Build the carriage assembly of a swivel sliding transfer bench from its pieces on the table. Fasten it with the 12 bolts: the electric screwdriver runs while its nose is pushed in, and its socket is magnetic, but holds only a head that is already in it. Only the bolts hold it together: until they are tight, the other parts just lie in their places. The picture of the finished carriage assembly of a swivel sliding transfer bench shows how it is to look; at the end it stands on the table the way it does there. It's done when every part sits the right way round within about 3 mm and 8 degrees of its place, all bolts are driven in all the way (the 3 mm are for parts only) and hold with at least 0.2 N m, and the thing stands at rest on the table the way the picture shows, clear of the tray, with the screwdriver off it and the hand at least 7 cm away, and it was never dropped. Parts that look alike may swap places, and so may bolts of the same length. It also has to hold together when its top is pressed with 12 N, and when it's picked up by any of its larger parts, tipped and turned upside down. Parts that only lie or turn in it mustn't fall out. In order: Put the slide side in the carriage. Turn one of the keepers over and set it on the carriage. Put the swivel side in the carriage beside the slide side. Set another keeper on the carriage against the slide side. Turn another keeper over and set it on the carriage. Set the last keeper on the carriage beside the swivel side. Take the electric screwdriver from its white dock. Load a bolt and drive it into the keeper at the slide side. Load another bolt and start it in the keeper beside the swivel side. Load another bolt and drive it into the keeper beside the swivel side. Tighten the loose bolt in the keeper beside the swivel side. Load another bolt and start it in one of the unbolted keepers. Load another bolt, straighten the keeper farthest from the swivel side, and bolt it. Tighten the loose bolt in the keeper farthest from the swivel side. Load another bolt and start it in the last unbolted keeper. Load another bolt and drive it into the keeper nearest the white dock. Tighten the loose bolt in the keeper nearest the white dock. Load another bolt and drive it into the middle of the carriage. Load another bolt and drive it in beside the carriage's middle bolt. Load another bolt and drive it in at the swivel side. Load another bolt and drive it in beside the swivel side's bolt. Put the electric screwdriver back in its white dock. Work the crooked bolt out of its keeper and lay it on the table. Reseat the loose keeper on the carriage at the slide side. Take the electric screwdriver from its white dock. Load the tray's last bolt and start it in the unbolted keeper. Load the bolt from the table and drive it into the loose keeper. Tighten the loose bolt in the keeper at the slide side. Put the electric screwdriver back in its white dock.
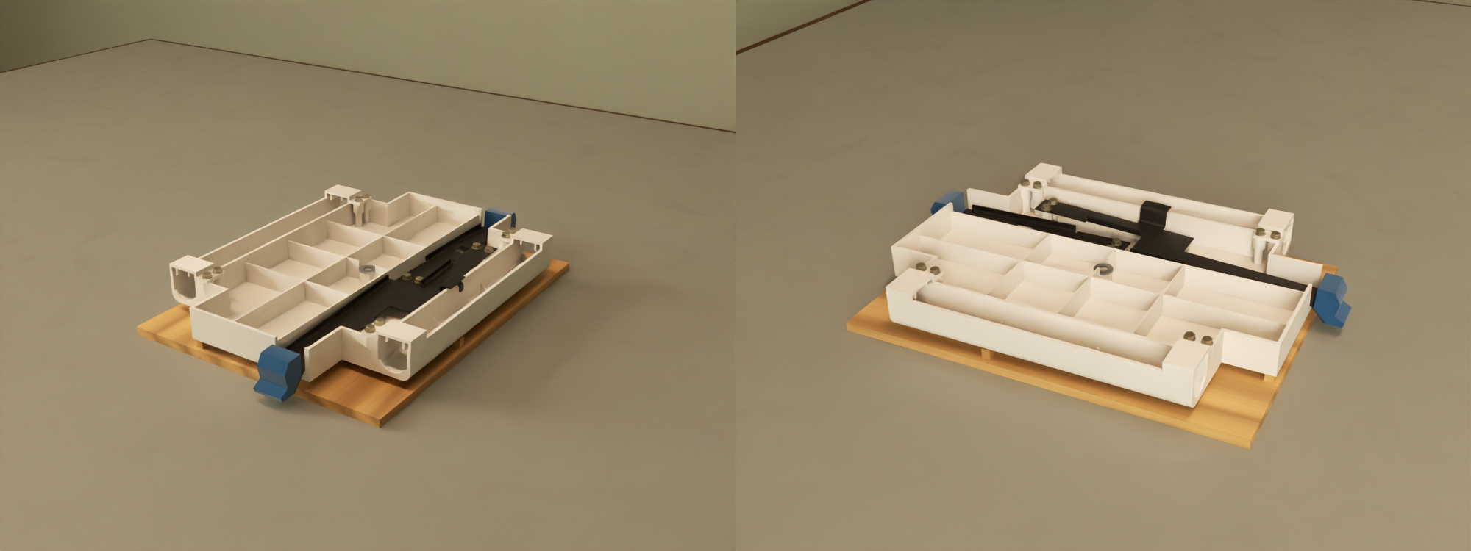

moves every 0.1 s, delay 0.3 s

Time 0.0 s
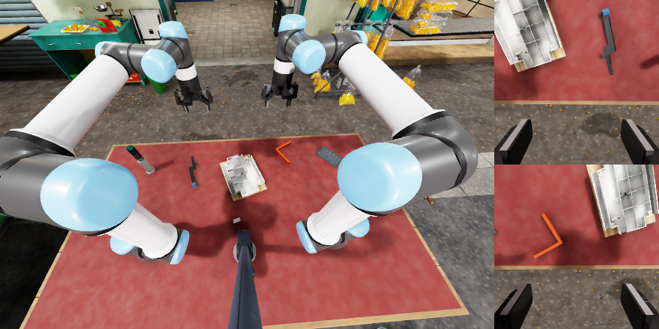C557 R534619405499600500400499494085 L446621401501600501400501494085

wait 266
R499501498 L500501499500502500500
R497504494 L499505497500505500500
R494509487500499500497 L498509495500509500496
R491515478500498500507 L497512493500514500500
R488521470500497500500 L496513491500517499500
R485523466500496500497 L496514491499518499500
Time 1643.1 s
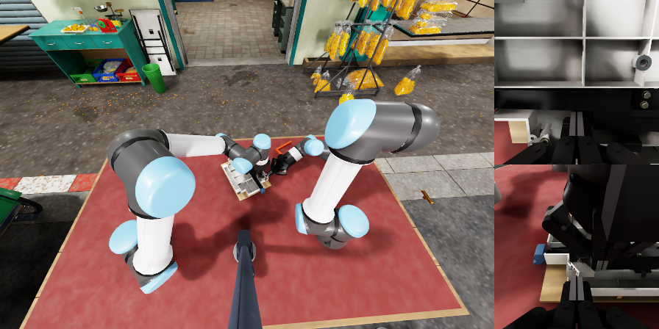C557 R531702366423549459453500588000 L517708368500600500453500588000

hold
hold
hold
hold
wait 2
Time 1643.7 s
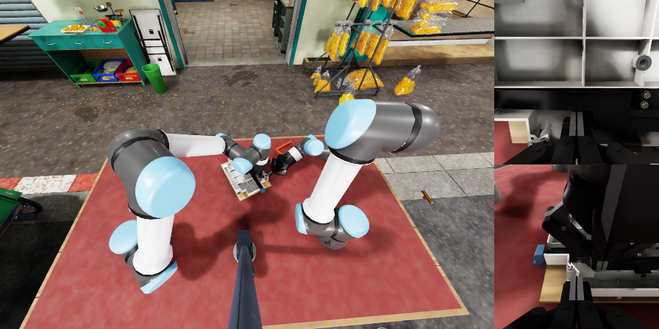C557 R531702366423548459453500588000 L517708368500600500453500588000

hold
hold
hold
hold
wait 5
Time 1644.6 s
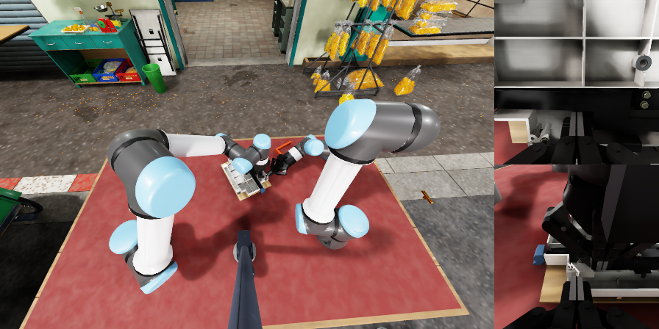C557 R531702366423548459453500588000 L517708368500600500453500588000

hold
hold
hold
hold
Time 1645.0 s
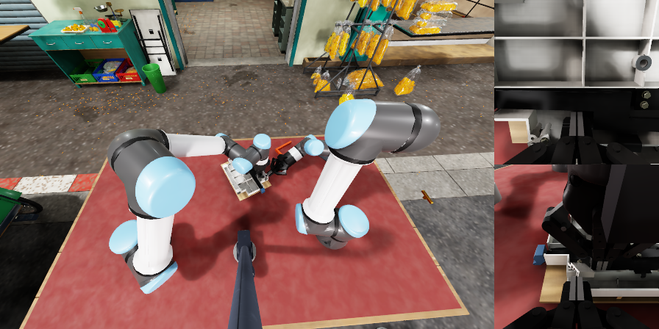C557 R531702366423548459453500588000 L517708368500600500453500588000

hold
hold
hold
hold
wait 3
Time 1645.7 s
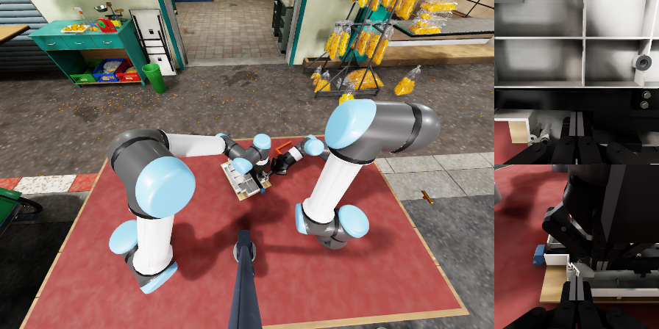C557 R531702366423548459453500588000 L517708368500600500453500588000

hold
hold
hold
hold
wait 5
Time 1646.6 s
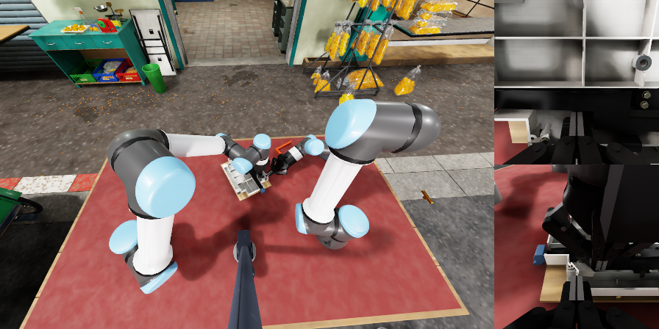C557 R531702366423548459453500588000 L517708368500600500453500588000

hold
hold
hold
hold
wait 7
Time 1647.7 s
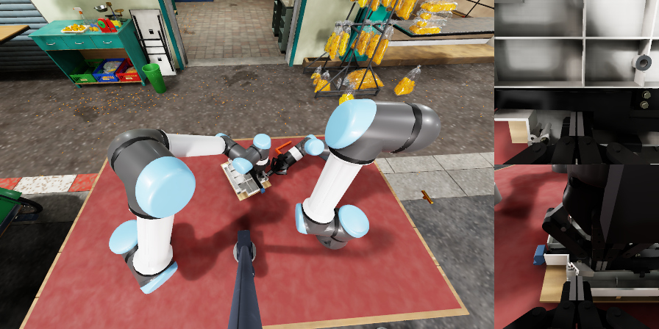C557 R531702366422548459453500588000 L517708368500600500453500588000

hold
hold
hold
hold
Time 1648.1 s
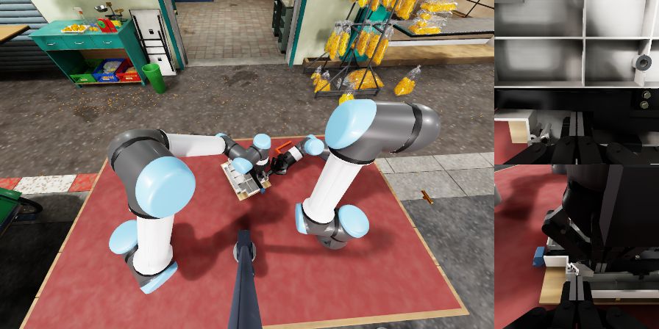C557 R531701366422547459454500589000 L517708368500600499453501588000

hold
hold
hold
hold
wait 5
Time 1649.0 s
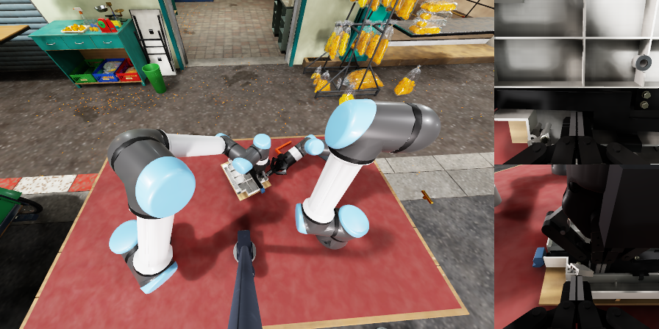C557 R531701366422547459454500589000 L517708368500600500453501588000

hold
hold
hold
hold
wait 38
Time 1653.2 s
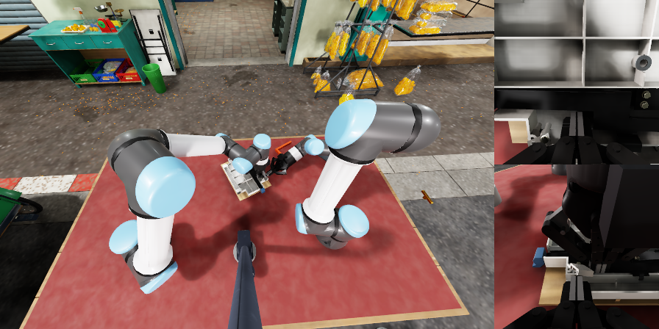C557 R531701366422547459454500589000 L517708368500600500453501588000

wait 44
R500501500 L500519499
R500500500 L500499500500500500500
hold
hold
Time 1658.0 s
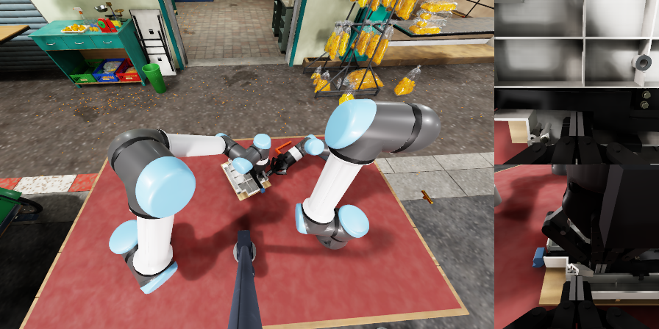C557 R531701366422547459454500589000 L517708368500600499453501588000

hold
hold
L500501500
hold
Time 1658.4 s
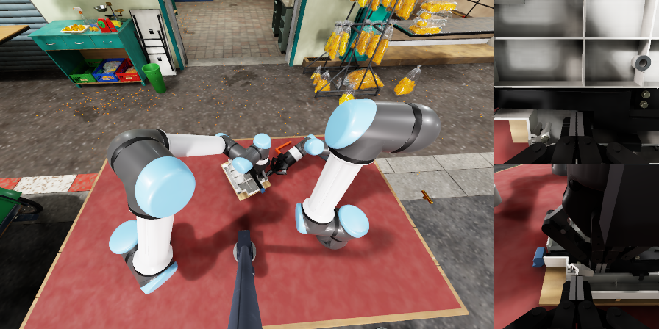C557 R531701366422547459454500589000 L517708367500600499453501588000

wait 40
R500501500
hold
R500502500
hold
R501501500
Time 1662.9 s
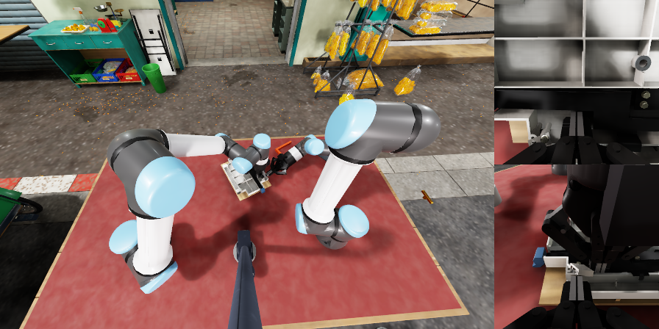C557 R531701366422547459454500589000 L517708367501600499453501589000

R501501500
R501501500
hold
hold
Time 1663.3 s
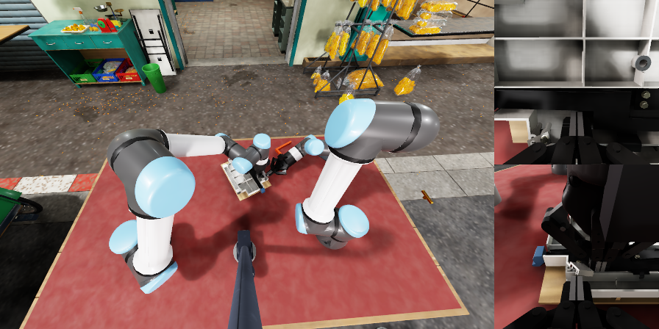C557 R531702366422547459454500589000 L517708367501600499453501589000

hold
hold
hold
hold
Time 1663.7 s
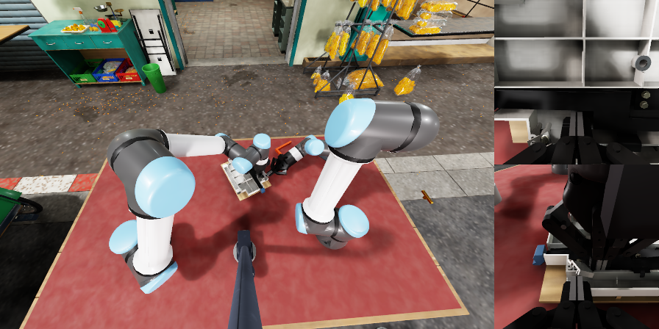C557 R531702366422547459454500589000 L517708367501600499453501589000

hold
hold
hold
hold
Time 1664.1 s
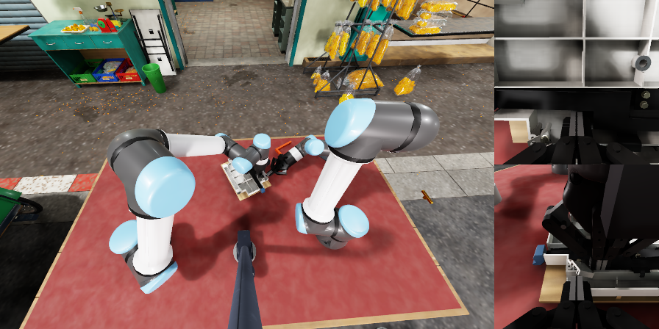C557 R531702366422547459454500589000 L517708367501600499453501589000

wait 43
R500501500
hold
R500502501
hold
hold
R500501500
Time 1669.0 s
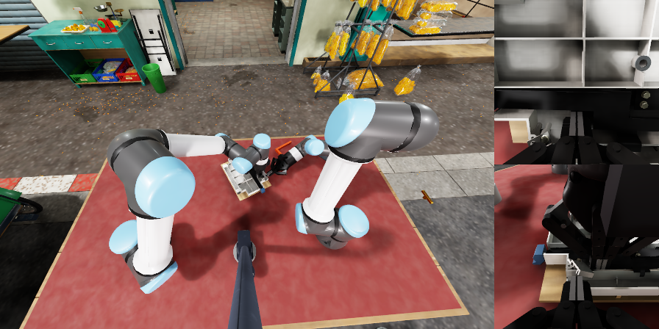C557 R531702367422547459454500589000 L517708367501600499453501589000

R500502500
R500502500
hold
R500501501
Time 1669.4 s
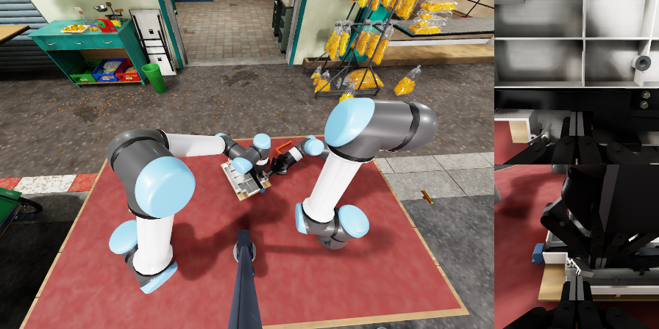C557 R531703367422547459454500589000 L517708367501600499453501589000

R500502501
hold
R500501500
hold
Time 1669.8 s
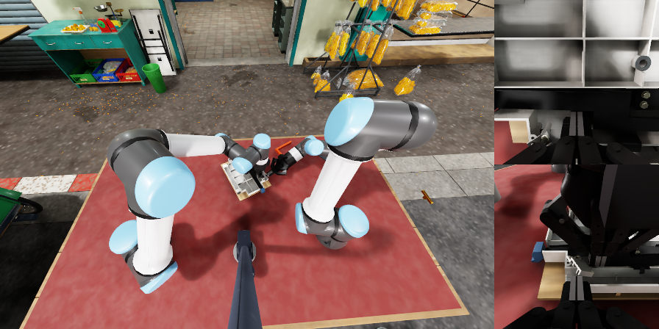C557 R531704367422547459454500589000 L517708367501600499453501589000

hold
hold
hold
hold
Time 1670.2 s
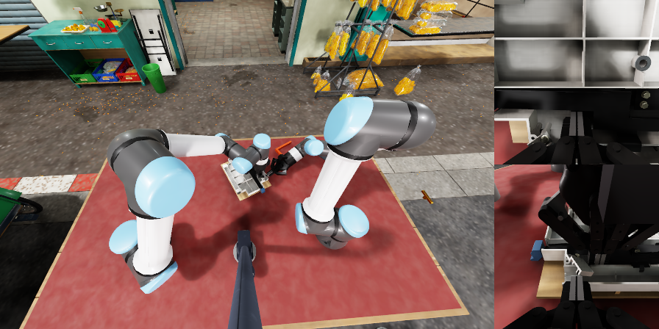C557 R531704367422547459454500589000 L517708367501600499453501589000

hold
hold
hold
hold
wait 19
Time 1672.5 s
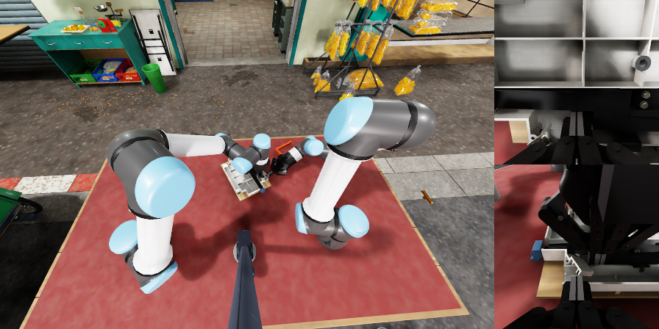C557 R531704367422547459454500589000 L517708367501600499453501589000

hold
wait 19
R503500501
R505500503 L500501500500500500514
R508500505 L500501500500500500507
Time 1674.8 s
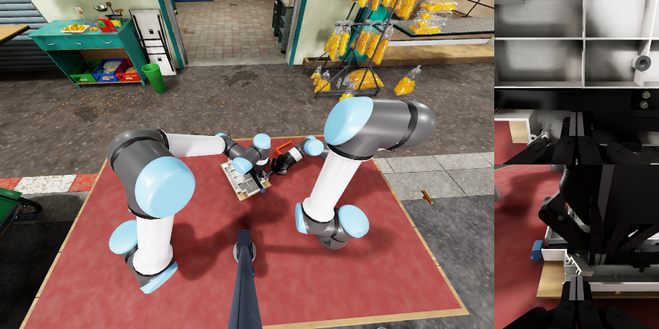C557 R531704367422547459454500589000 L517708367501600499453501589000

R510500505 L500500501
R512498505 L500496500
R514495506500500500514 L500491500
R518489507500500500508 L500485500
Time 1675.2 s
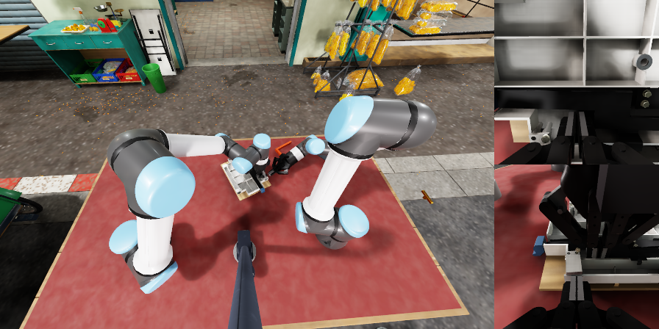C557 R535704369422547459454500589000 L517708367501600499454501589004

R523485507500500500512 L500483500
R525482508 L500482500
R526482509500499500512 L501481500500499500500
R525481508 L506486498500493500500
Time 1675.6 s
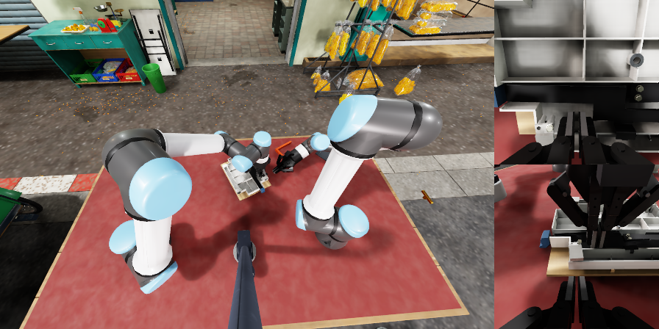C557 R543700372422547460454500589006 L517703367501600500453501589004

R524482508499499500503 L511492495500487501500
R519485506 L515497493500483501500
R514489504 L516498493501482500500
R508495502 L513499495501485500500
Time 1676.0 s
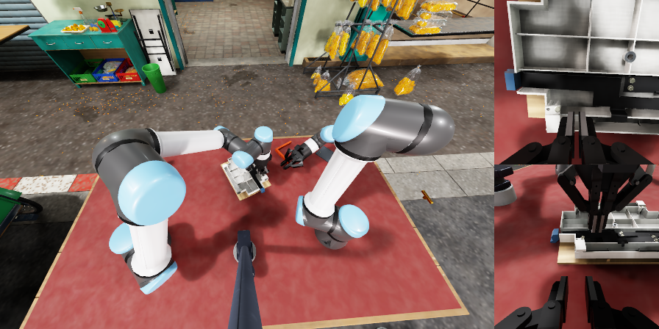C557 R554692375422547460454500589020 L519697367500600500445501583004

R502499501 L510499497500489500500
L506500498500493500500
R499500500500500500500 L502500499
hold
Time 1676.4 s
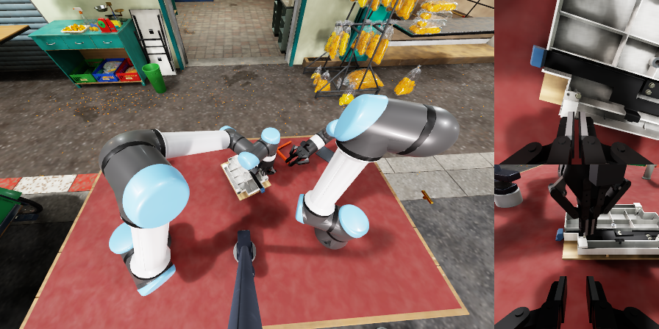C557 R558689376422547459454500589020 L525696364500600500427500569004

R500500500
hold
hold
hold
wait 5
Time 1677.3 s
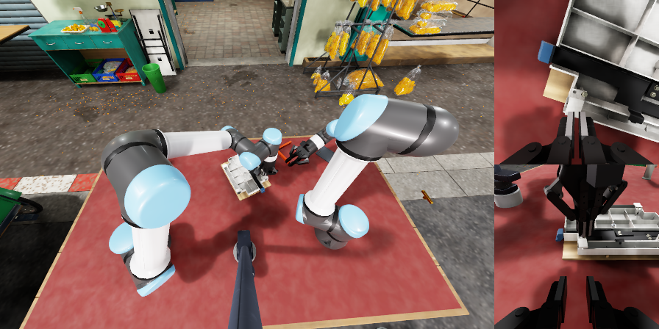C557 R558689376422547459454500589020 L526696364500600500426500567004

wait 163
L499500500500503497500
L497500500500506494505
L495500500500508492500
L495501499500510490505
L494501500500511488500
L494501500500512488500
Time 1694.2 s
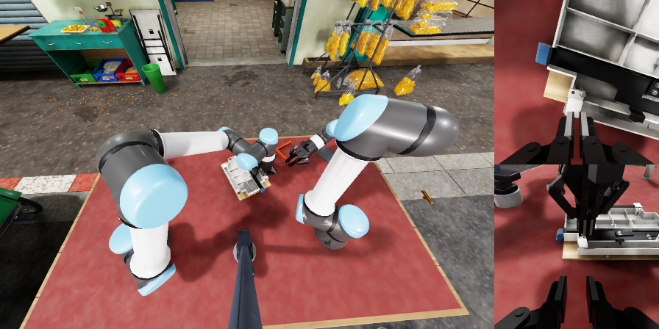C557 R558689376422547459454500589020 L524696364507600500431505573008

L495502499500512488500
L495502498500511488500
L494504499500511488500
L495504499500510489505
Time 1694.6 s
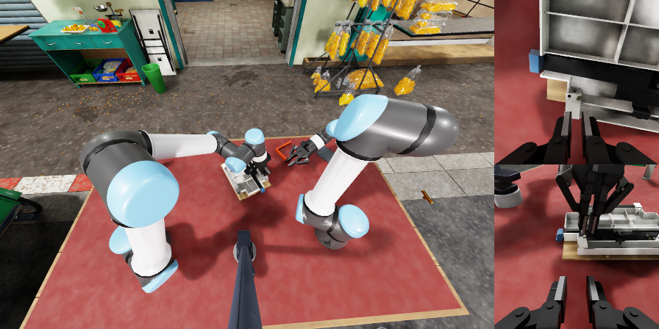C557 R558689376422547459454500589020 L522696364525597498447515584010

L495505499499510490500
L495505500499510490500
L497505500500508492497
L497504499500505494500
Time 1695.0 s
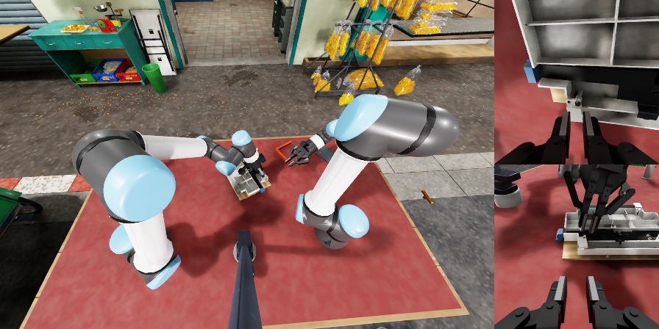C557 R558689376422547459454500589020 L520698363540591493465523591015

hold
L499500500500501499500
hold
hold
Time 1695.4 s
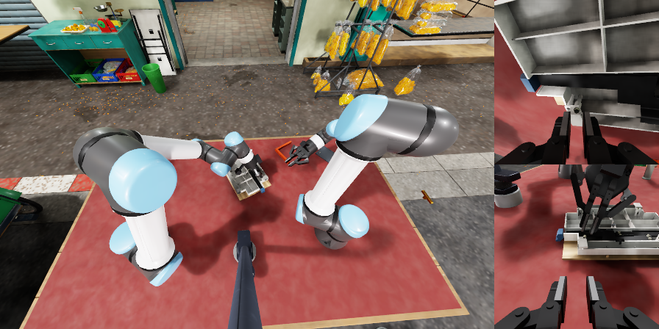C557 R558689376422547459454500589020 L518699363547588489474525593012

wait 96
L501501500
L501501500502500501500
L502502499503499503503
L502503499504499504503
L501503499504499504495
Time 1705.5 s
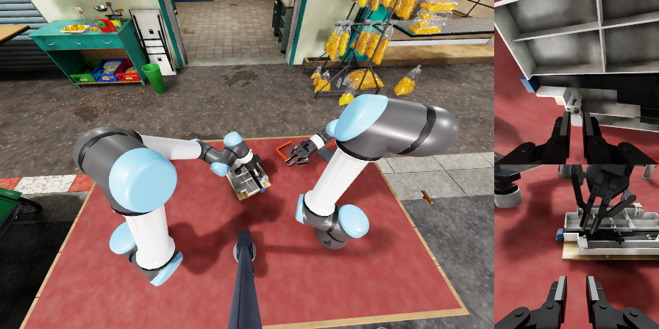C557 R558689376422547459454500589020 L518699363547588489475525594012

L501502498504499503500
L501502499503500502500
hold
hold
